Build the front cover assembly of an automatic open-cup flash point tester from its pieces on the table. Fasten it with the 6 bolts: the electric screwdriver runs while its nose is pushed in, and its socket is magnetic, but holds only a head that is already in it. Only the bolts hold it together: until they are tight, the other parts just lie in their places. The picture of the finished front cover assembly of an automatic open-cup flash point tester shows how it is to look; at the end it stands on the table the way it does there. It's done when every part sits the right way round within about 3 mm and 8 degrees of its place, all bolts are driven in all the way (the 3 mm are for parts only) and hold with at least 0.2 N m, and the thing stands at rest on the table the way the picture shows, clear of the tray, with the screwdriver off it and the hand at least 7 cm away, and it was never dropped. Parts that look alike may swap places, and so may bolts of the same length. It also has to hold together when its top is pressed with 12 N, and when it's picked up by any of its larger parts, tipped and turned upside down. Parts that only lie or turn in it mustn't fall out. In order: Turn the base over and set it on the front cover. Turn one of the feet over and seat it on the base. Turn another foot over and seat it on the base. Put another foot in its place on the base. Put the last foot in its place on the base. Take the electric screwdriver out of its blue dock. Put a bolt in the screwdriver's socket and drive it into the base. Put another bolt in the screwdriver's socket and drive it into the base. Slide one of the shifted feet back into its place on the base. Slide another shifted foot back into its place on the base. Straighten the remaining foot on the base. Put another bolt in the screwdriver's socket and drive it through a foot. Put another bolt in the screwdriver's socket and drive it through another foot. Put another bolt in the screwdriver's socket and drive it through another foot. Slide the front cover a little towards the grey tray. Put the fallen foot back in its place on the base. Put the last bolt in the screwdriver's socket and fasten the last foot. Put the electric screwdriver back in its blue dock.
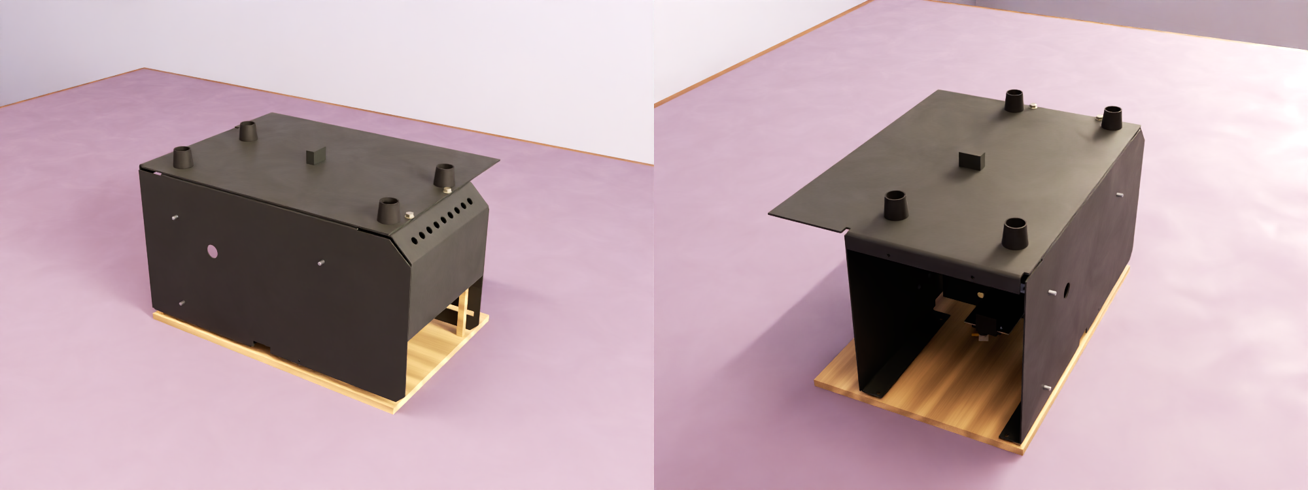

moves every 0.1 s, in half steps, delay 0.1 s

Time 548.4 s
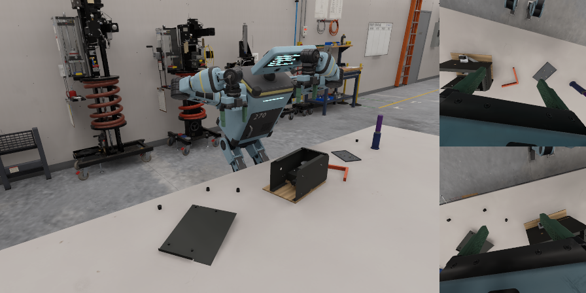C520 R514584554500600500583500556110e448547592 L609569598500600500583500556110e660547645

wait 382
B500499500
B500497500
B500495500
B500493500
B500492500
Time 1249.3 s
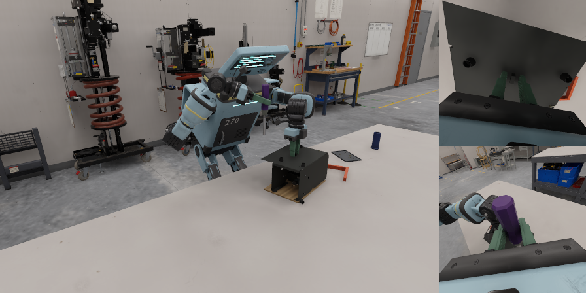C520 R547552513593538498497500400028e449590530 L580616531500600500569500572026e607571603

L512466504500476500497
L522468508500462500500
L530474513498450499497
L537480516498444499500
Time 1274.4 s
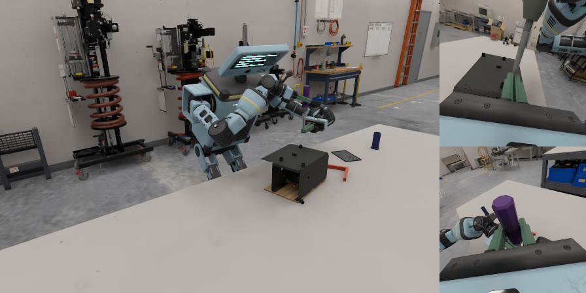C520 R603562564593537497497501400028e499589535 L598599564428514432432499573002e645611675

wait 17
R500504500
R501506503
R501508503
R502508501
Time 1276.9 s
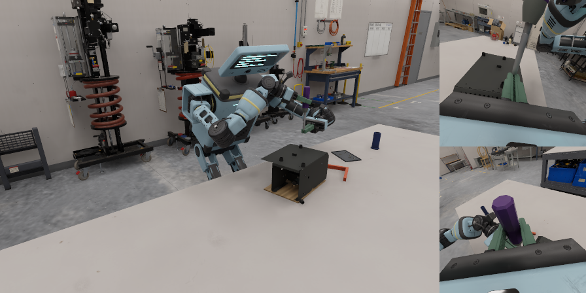C520 R603563564593537497497500400028e499589535 L598599564428514432432499573002e645611675

R502506501
hold
hold
hold
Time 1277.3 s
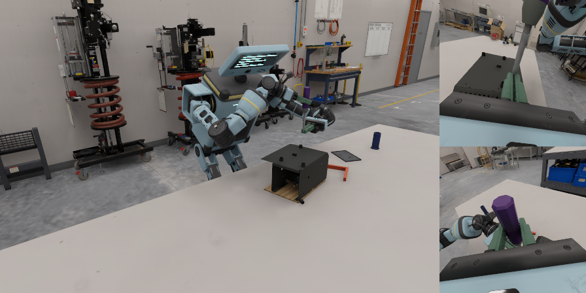C520 R603563564593538497497500400028e499590535 L598599564428515433432499573002e645611675

R502502501
R500496500
R500494500
R500496500
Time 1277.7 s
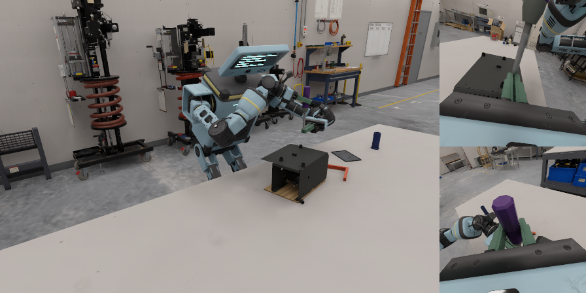C520 R603562564593538497497500400028e499589535 L598599564428514433432500573002e645611675

hold
hold
hold
hold
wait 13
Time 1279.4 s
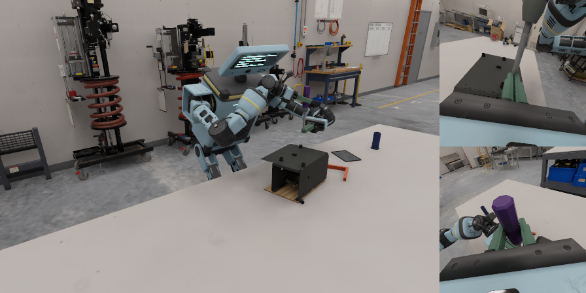C520 R603562564593538497497500400028e499589535 L598598564428514432432499573001e645611675

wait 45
L500500500500500500514
L500500500500500500513
hold
hold
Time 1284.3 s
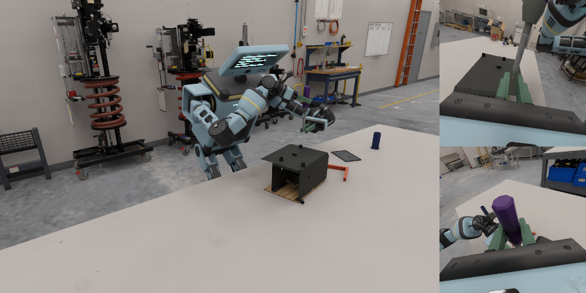C520 R603562564593538497497500400028e499589535 L598598564428514432432499573014e645611675

hold
hold
hold
hold
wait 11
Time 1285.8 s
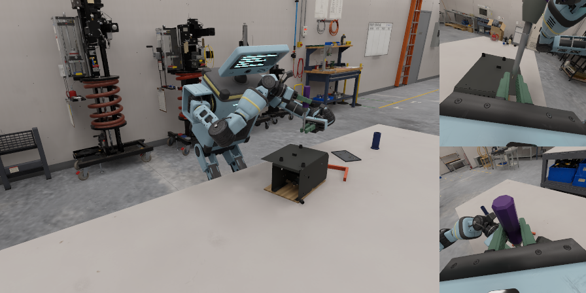C520 R603562564593538497497500400028e499589535 L598599564428514432432499573014e645611675

hold
hold
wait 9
R498498499
R496498492
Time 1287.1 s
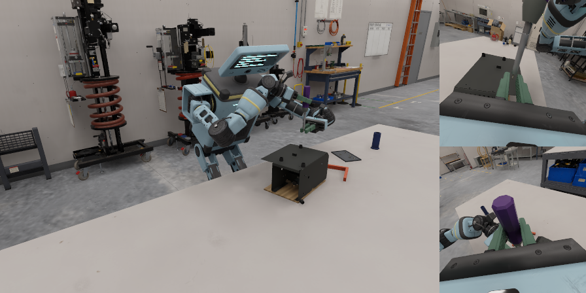C520 R603562564593538497497500400028e499589535 L598599564428514432432499573014e645611675

R497500483
R503506471
R513510463
R527516458
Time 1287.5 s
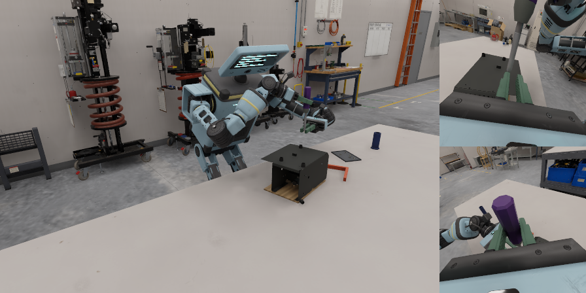C520 R603563559593538497496500400028e498589534 L598598564428514432432499573014e645611675

R537522453
R541528455
R541530458
R537532465
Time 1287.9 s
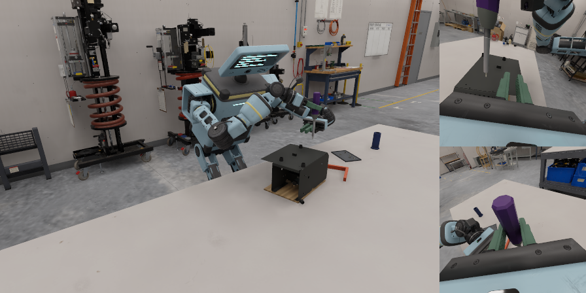C520 R610568550593538497497500400028e499591535 L598599564428514432432499573014e645611675

R532532471
R521530480
R511526488
R503520495
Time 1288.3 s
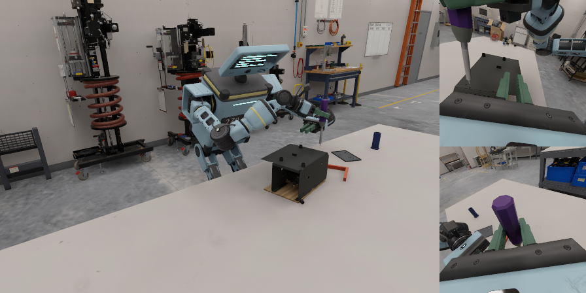C520 R618575544593538497497500400028e501594537 L598599564428514432432499573014e645611675

R500512500
hold
hold
hold
hold
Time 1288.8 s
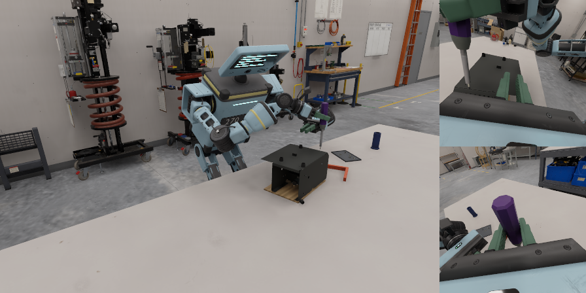C520 R618578543593538497497500400028e500596537 L598598564428514432432499573014e645611675

hold
hold
hold
hold
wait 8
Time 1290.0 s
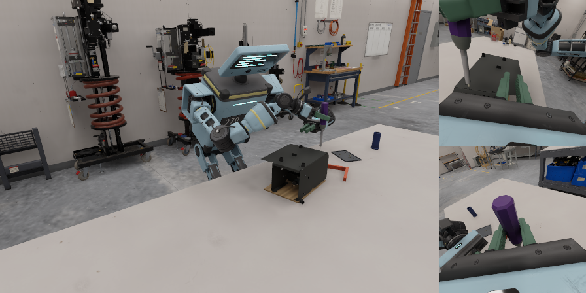C520 R618578543593538497497500400028e500596537 L598599564428514432432499573014e645611675

hold
hold
hold
hold
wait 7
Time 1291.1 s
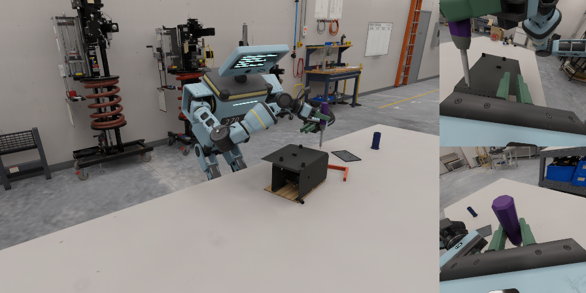C520 R618578543593538497497500400028e500596537 L598599564428514432432499573014e645611675

hold
hold
hold
hold
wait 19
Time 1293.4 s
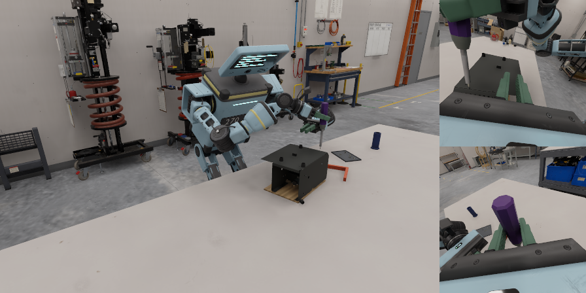C520 R618578543593538497497500400028e500596537 L598599564428514432432499573014e645611675

hold
hold
hold
hold
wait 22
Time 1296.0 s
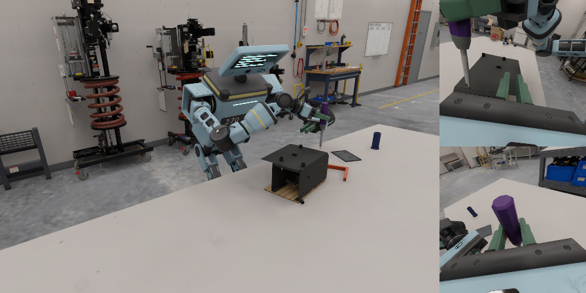C520 R618578543593538497497500400028e500596537 L598599564428514432432499573014e645611675

hold
hold
hold
hold
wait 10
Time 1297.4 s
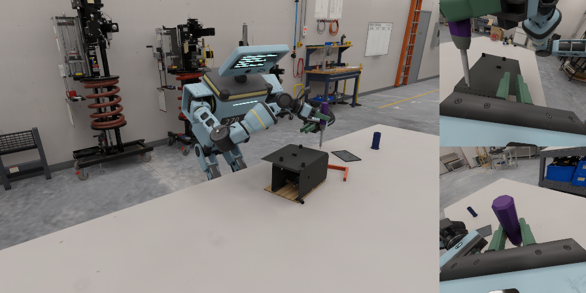C520 R618578543593538497497500400028e500596537 L598599564428514432432499573014e645611675

hold
hold
hold
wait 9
R498500499
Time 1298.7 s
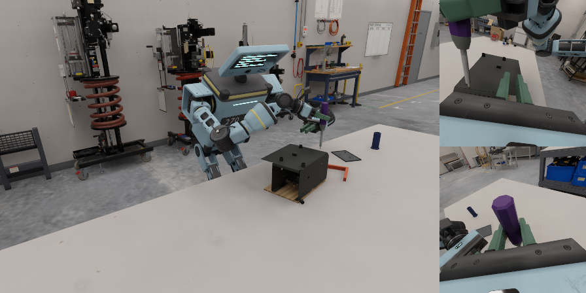C520 R618578543593538497497500400028e500596537 L598599564428514432432499573014e645611675

R497502498
R497506498
R498506499
R498506499
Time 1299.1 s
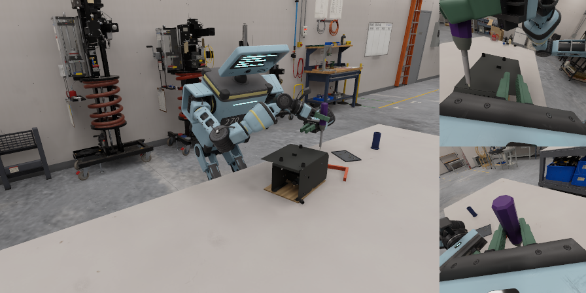C520 R617579543593538497497500400028e500596537 L598599564428514432432499573014e645611675

R498504499
R500504500
R499504502
R499504502
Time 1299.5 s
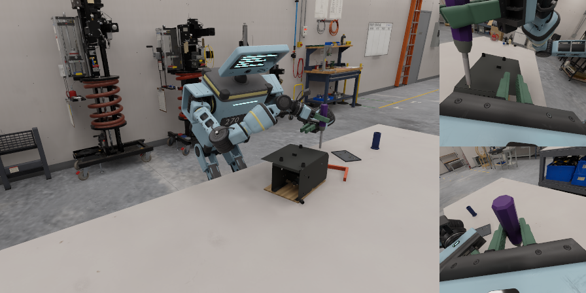C520 R617580543593538497497500400028e499597537 L598599564428514432432499573014e645611675

R500500500
hold
hold
hold
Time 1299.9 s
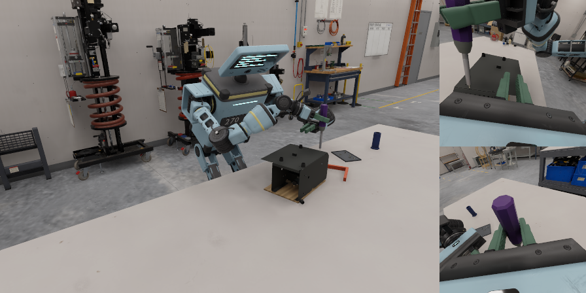C520 R617580543593537497497500400028e499597537 L598599564428514432432499573014e645611675

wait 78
R501500503
hold
R498500503
R498500499
R498500496
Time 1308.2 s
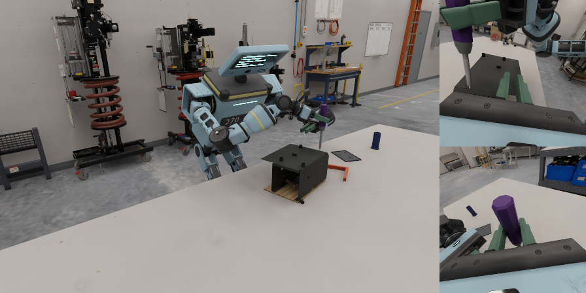C520 R617580543593538497497500400028e499597537 L598599564428514432432499573014e645611675

R501500498
hold
R502500501
R499500502
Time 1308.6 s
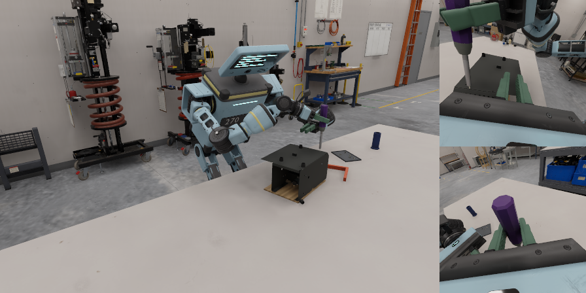C520 R617581543593538497497500400028e499597537 L598598564428514432432499573014e645611675

R497502501
hold
R500502500
R500500500
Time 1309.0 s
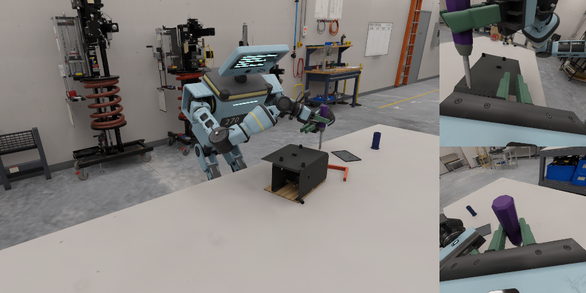C520 R617581543593537497497500400028e499598537 L598598564428514432432499573014e645611675

hold
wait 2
Re509518511
hold
hold
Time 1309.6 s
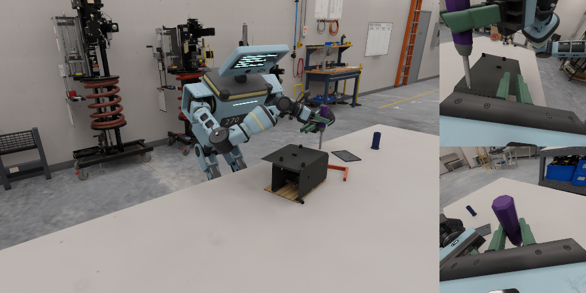C520 R617581543593537497497500400028e500599538 L598599564428514432432499573014e645611675

hold
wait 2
R500502500
hold
R499504502
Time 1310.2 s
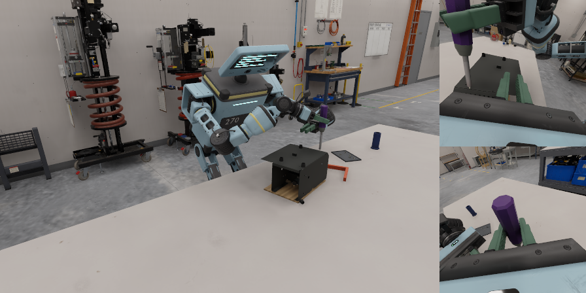C520 R617581543593538497497500400028e500600539 L598598564428514432432499573014e645611675

hold
R498504499
R500500500
hold
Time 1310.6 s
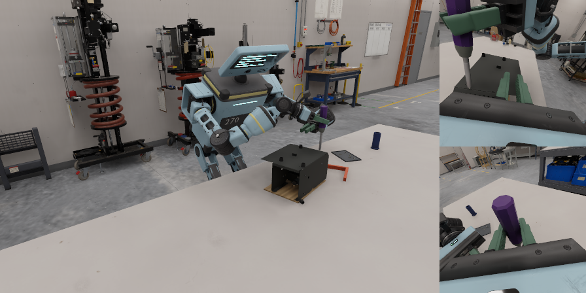C520 R617582543593537497497500400028e500601539 L598598564428514432432500573014e645611675

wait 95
R502500501
R500500500
R498502499
R499500497
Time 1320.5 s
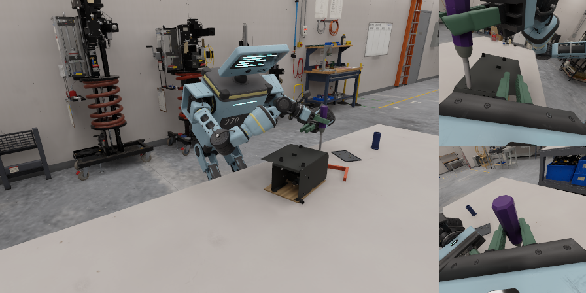C520 R617582543593538497497500400028e500600539 L598598564428514432432499573014e645611675

R504500498
R503502499
R499500504
R497500501
